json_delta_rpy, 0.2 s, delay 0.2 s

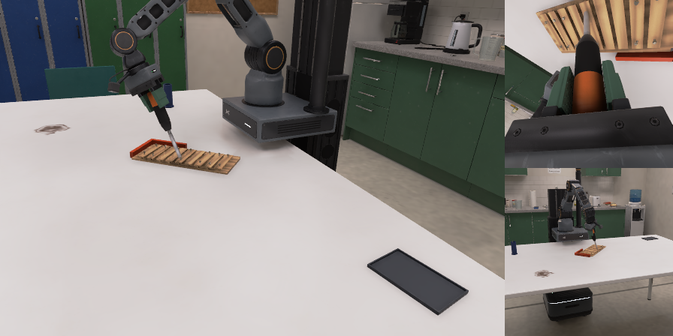R 476 118 175, -38 26 -89, 53 -72 -44, 33. Base. Camera 726 1208 469, -42 -81 -41, -89 45 3

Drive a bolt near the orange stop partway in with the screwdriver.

{"arm": {"position": {"x": 0.7, "y": 0.2, "z": 8.3}, "rotation": {"roll": -0.4, "pitch": -0.4, "yaw": 0.3}, "grip": 0.00}}
